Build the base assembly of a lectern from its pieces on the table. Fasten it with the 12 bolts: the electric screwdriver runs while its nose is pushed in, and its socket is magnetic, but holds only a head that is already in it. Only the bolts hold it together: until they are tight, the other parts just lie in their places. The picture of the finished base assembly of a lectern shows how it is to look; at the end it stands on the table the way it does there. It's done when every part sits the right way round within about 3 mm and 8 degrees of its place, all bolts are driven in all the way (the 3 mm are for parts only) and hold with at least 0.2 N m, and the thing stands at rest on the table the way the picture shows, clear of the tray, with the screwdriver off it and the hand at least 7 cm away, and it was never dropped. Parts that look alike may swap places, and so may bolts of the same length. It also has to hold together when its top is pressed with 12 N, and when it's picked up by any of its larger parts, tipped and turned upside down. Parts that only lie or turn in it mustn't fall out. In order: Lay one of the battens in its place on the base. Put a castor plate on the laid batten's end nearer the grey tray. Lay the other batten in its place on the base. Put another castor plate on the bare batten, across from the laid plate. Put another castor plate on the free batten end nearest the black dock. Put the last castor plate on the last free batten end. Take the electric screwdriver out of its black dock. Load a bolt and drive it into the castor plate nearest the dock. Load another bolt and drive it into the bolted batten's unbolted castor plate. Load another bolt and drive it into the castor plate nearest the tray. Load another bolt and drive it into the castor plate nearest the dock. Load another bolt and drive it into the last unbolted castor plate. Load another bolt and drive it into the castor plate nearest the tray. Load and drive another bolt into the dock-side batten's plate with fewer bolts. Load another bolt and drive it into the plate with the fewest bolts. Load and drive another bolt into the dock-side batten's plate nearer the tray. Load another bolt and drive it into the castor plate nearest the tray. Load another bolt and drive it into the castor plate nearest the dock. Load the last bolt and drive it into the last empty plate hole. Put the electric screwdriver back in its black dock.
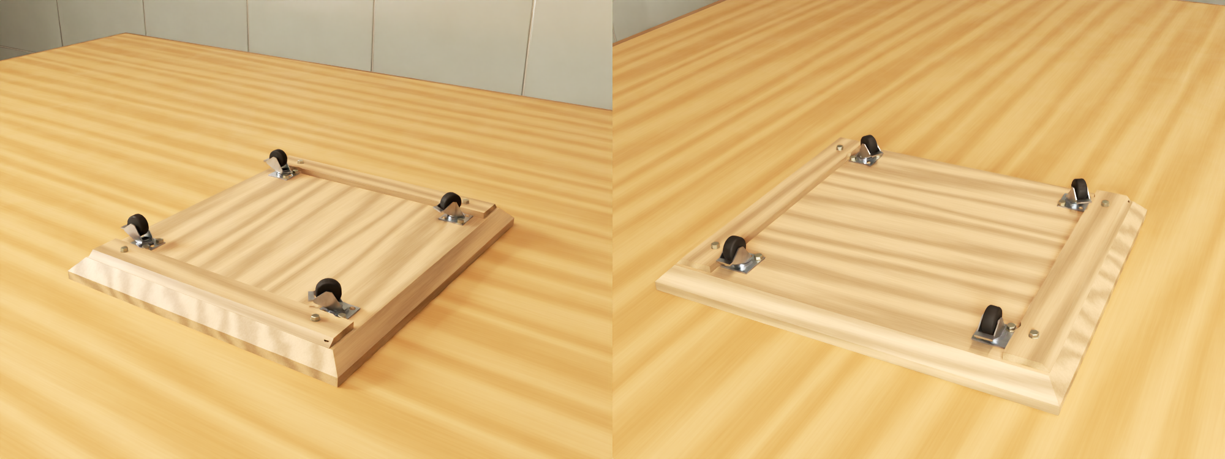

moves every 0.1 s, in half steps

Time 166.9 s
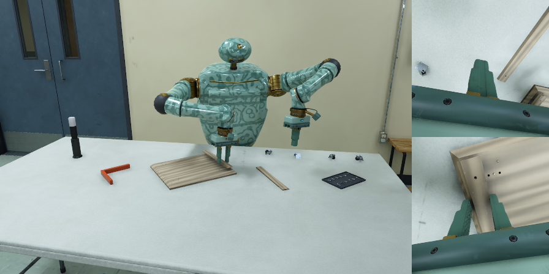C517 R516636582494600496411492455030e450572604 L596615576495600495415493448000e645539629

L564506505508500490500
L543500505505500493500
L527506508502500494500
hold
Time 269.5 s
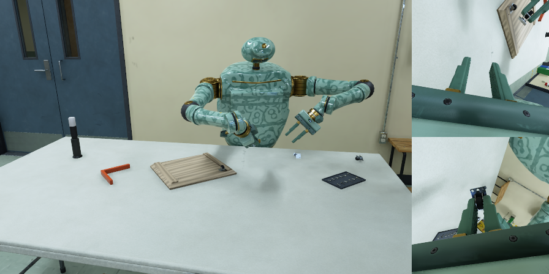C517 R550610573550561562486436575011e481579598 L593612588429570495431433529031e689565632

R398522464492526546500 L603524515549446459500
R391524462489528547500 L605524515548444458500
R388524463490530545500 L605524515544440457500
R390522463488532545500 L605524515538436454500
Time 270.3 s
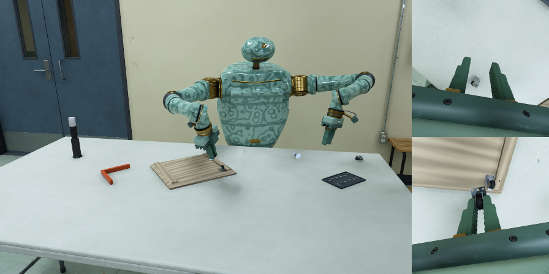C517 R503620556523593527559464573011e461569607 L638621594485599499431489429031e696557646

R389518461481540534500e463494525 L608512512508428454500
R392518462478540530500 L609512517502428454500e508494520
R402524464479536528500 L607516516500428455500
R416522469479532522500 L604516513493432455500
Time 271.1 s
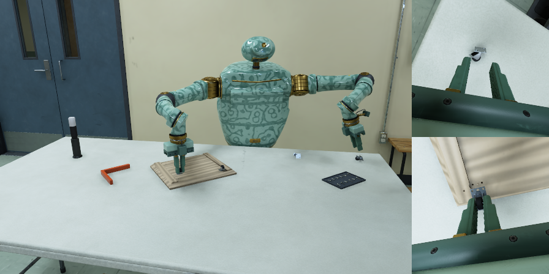C517 R471631544500600500589500545011e451571614 L676629600536593504510501400031e699559653

R497520501 L530522507496486488500
R499512502 L516520502
R500504500 L506512500
R502502501 L502504501
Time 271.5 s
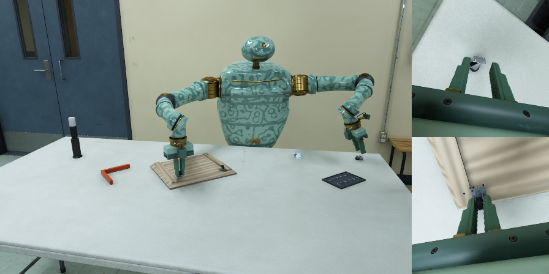C517 R471634544500600499589500545011e451573615 L679633600540592505514499401031e699560653

hold
hold
L500500500
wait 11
R499502502
R499506502
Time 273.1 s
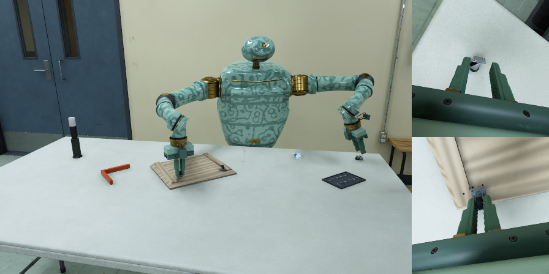C517 R471634544500600499589500545011e451573614 L680633600540592505514499401031e699560653

R499508502
R501508503
R501508503
R499506502
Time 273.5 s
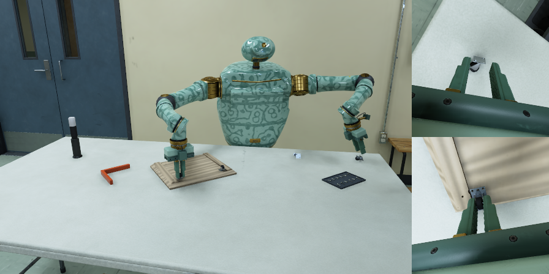C517 R471636544500600500589500545011e451574615 L680633600540592505514499401031e699560653

hold
R500502500
R500502500
R500502500
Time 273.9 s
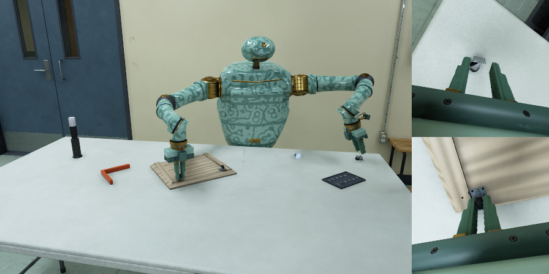C517 R471637544500600499589500545011e451575615 L680633600540592505514499401031e699560653

R500502500
R500502500
R499502502
R499504502
R500500500
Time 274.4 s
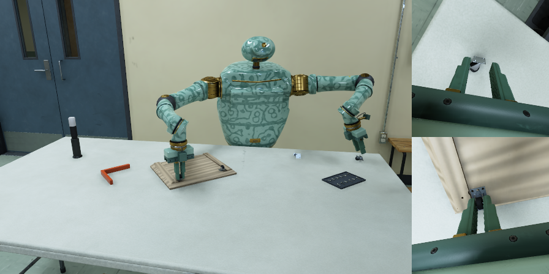C517 R471637544500600499589500545011e452575614 L680633601540592505514499401031e699560653

hold
hold
R499500502
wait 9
R499500502500500500515
R499500502500500500509
hold
hold
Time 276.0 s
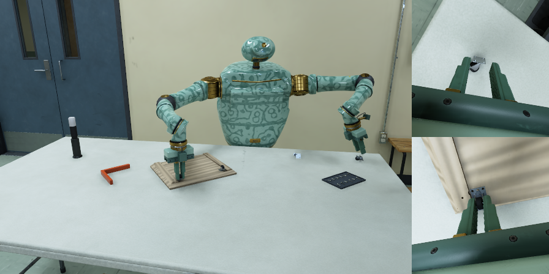C517 R471637544500600499589500545011e452575615 L680633600540592505514499401031e699560653

hold
R502498501
hold
hold
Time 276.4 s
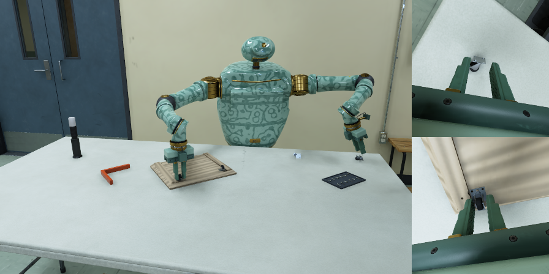C517 R471637544500600500589500545020e452575615 L679633600540592505514499401031e699560653

hold
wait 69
R499494502 L502502501
R499486502 L506514502
R499470502 L511526506
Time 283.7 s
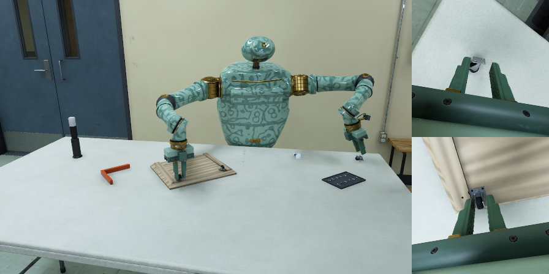C517 R471636544500600500589500545020e451574615 L680635601540592505514499401031e699561653

R499450502 L513534505499498502500
R504432508 L513534505
R514418520 L512524502
R522408532 L508514501
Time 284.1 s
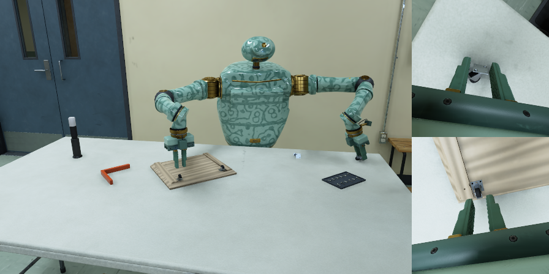C517 R471625546500600499589500545020e449568616 L683641601539592505515499401031e699563654

R529406543 L504506501
R533406549 L501500503500500500468
R535404549 L499498502
R536402547
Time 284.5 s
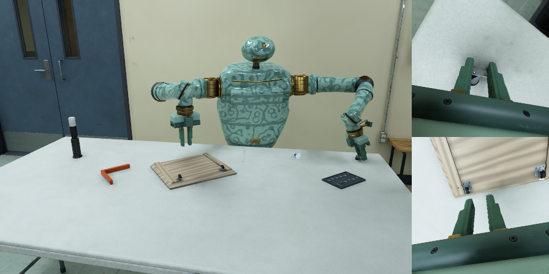C517 R478602556500600499589501546020e445559620 L683642601539592505515499401023e699563654

R534404547
R530416541501500498500
R522440527
R513466516
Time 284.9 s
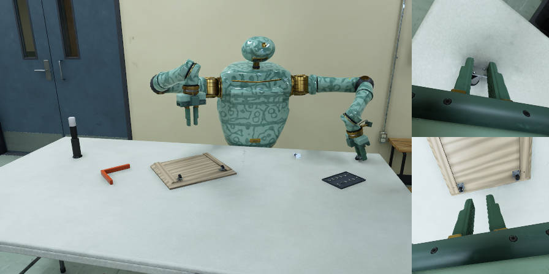C517 R484585564500600498589500545020e445551622 L683642601539592505515499401023e699563654

R506486507
hold
hold
hold
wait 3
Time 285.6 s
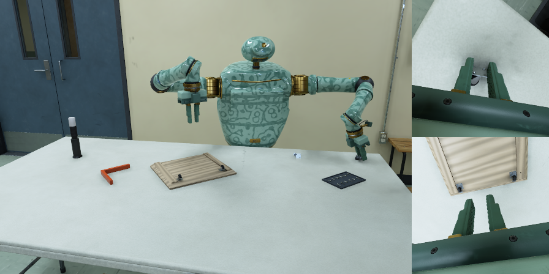C517 R485584565500600499589500546020e445550622 L683642601539592505515499401023e699563654

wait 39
R506500502501498498500 L500496500
R516500502500494496500 L500492500
R533504502496486492500 L496484499501500503500
R552508504493478489500 L489472496503502503500
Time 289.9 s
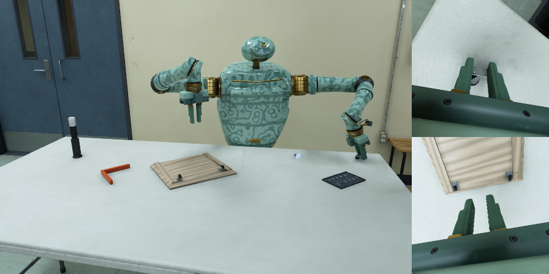C517 R489584565504600499587498550020e446551621 L683641601538592505515500401023e699563654

R571512505491470484504 L479462494506504507500
R592516504490464481500 L467452492510506512500
R607516505487458478500 L454448485515506518500
R614512508484454475500 L439448480519508524500
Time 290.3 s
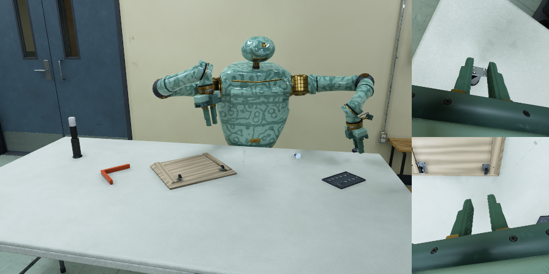C517 R505587566515599495573493568024e448557617 L678632599532594509511506401023e698559651

R614510510482452474500 L427454473520512527500
R614512508477452475500e524532475 L417464471521512529500e469474440
R616514509475454476500 L411474469520512531500
R615512511474456478500 L407480468520512533500
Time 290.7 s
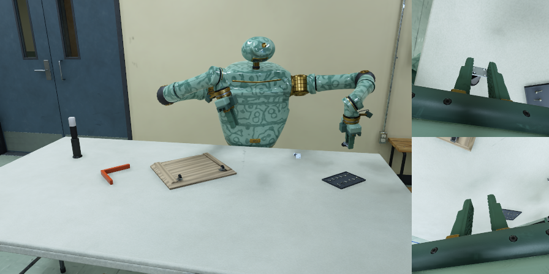C517 R532590568537592489540495591024e454564611 L659623592512597523498524403023e692554638

R615514513472456477500 L406486467517512534500
R615516511468456477500 L407490468517512536500
R615516511466458477500 L406490467515512535500
R615514511465460479500 L406490465515510535500
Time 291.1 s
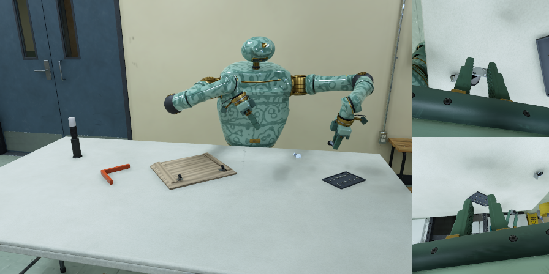C517 R557593571555582485510512599024e463573606 L639620585491593535482533407023e683556625

R615512511465462480500 L406488467512510536500
R612512507464466482500 L405486469512510536500
R602516506468470484500 L407486470510510536500
R590520504473476486500 L410486467510508536500
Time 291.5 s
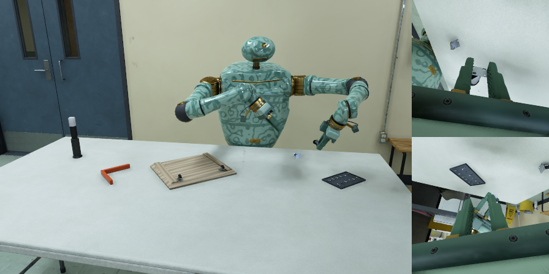C517 R580596573570570483488535593024e476582601 L619617577471584545465535413023e671560614

R573522499478484490500 L420484468509506533500
R553522496486492493500 L433484473507504528500
R534518495492496497500 L447488481503504520500
R522512498 L464492489503502516500
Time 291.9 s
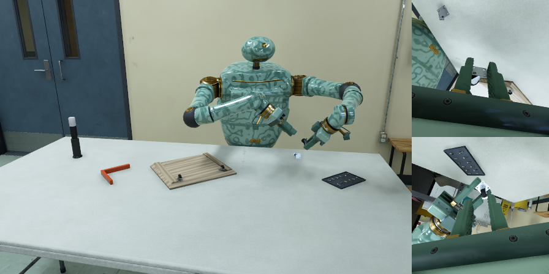C517 R592601573575564482483546587024e484587600 L604614571456574551454531416023e661564607

R513506499 L479494494
L492498497500500504500
L498498499
R500500500
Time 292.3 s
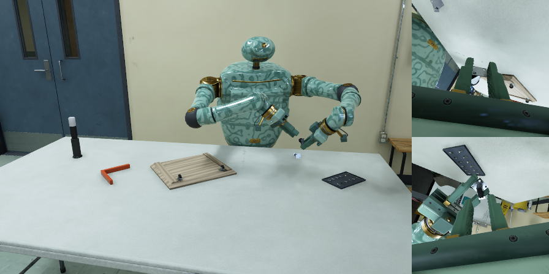C517 R594602573575564481482546587024e485588599 L601613570453571552453529417023e659565606

hold
hold
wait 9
R506506500
R515514499
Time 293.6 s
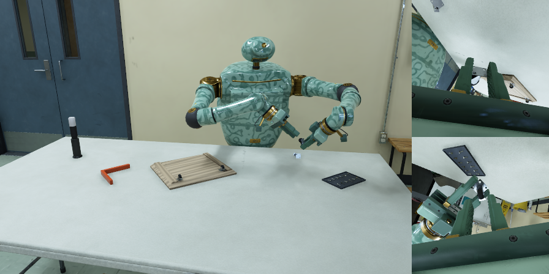C517 R595603572575564481482546587024e486588599 L601613570453571552453529417023e659565606

R525522496
R530526494
R525522495
R516514497
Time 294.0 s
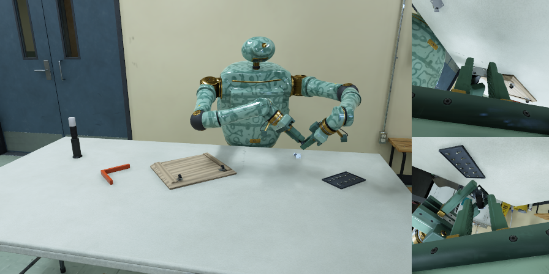C517 R601608571575564481482546587024e491591599 L601613570453571552453529417023e659565606

R508504501
R502500501
hold
R498498499500500500476
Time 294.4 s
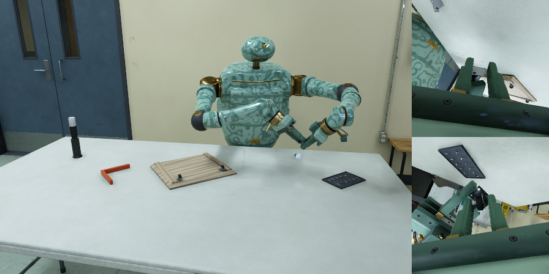C517 R601609571575564481482546587023e492591599 L601613570453571552453529417023e659565606

R499498502
hold
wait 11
L500500500500500500515
L500500500500500500513
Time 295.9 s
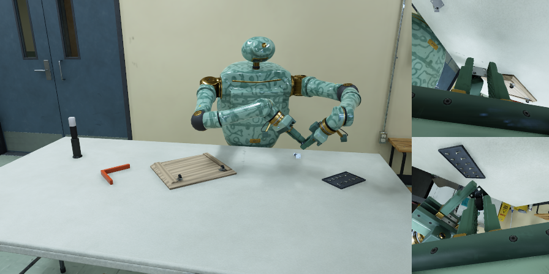C517 R601608571575564481482546587011e492591599 L601613570453571552453529417023e659565606

hold
L499498502
hold
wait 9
L502498501
